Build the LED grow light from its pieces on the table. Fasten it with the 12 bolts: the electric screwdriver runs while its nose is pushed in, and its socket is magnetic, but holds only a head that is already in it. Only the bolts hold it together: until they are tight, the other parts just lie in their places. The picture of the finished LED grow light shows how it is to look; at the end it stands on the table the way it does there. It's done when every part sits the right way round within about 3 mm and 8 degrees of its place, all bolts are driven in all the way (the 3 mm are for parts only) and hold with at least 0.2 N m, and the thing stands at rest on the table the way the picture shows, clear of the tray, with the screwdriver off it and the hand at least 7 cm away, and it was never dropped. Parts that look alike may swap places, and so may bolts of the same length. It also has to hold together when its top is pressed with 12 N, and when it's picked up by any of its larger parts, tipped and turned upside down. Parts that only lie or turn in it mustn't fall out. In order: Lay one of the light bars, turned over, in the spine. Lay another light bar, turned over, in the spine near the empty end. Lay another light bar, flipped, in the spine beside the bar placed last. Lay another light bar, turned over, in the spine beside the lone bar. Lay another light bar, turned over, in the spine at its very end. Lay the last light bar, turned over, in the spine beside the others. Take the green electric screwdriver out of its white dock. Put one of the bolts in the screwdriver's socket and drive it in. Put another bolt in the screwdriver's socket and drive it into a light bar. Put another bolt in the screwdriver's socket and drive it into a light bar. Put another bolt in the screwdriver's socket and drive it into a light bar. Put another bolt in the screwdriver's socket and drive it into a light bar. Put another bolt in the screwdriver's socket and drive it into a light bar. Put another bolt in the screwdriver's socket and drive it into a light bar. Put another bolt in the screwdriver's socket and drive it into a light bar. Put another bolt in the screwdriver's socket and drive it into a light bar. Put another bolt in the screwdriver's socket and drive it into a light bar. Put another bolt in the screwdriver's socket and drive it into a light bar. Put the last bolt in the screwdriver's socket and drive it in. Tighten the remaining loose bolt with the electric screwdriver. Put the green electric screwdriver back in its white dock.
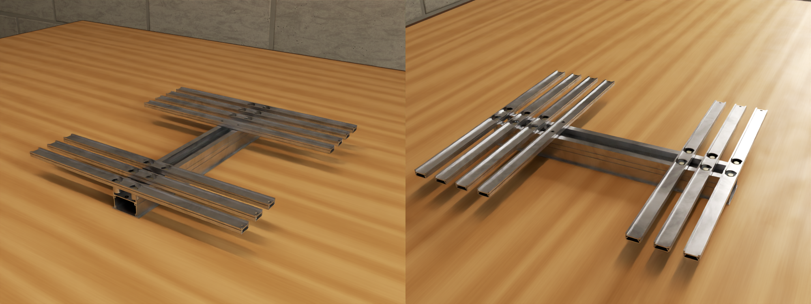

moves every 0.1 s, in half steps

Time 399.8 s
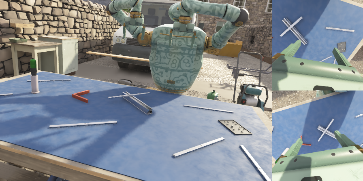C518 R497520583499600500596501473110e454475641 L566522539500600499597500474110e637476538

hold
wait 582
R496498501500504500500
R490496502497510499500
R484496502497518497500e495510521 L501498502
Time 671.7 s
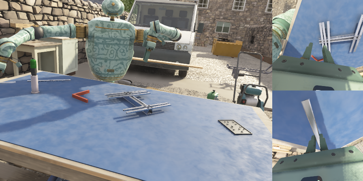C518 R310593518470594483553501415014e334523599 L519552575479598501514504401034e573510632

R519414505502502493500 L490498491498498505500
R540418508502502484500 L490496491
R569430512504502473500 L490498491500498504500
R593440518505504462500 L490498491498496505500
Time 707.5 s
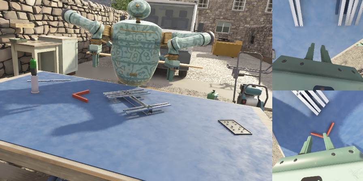C518 R443563550500600501495501400038e389494597 L558575553500600501469500595022e618508591

hold
hold
L501498502
hold
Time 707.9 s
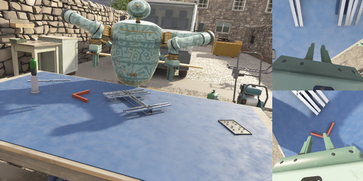C518 R443563550500600501495501400038e389494597 L558575552500600501469500595022e618508591

hold
hold
hold
hold
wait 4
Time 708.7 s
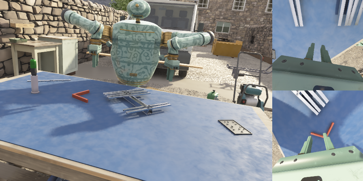C518 R443563550500600501495501400038e389494597 L558575552501600501469500595022e618508591

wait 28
R499498503
R493498505500504500500
R482496509501512497500
R461492521501528497500
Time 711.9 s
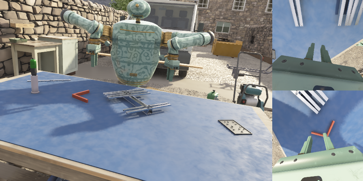C518 R440562552501600501488502401038e387494598 L558575552500600501469500595022e618508591

R439488532502542495500
R422488541504554494500
R411490547506560493496
R408494551509564495500
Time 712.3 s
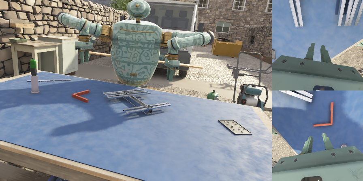C518 R423560561507600503450506414034e375499613 L558575552500600501469500595022e618508591

R408498551509564495500
R405502549511566496500
R404508550511566496500
R405512549512564498500
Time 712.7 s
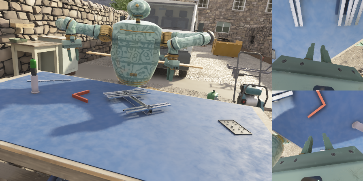C518 R403561572513599505416514447034e366510632 L558575552500600501469500595022e618508591

R405516549514564497500
R407520549515564499500
R407524549515562499500
R407530549516562498500
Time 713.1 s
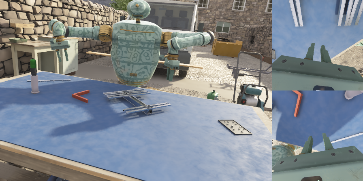C518 R385565581518598507403519487034e364522648 L558575552500600501469500595022e618508591

R409534548517560500500
R411536547517560500500
R411540547517560500500
R413544547518558502500e505520524
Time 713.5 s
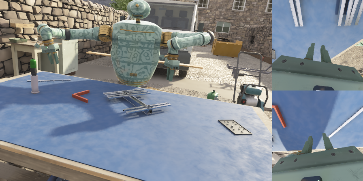C518 R364574592525596509409520538034e365528657 L558575553500600500469500595022e618508591

R414546544518556502500
R416548543518556502500
R416550543518554502500
R418554543518552502500
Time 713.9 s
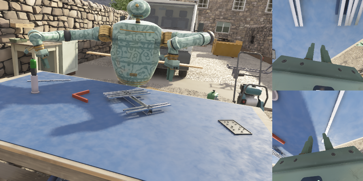C518 R349583600529595511429514569034e365530659 L558575553500600500469500595022e618508591

R423558540519550504500e495480476
R435564538519544504500
R450564530514534503500e495472459
R469560520508522503500
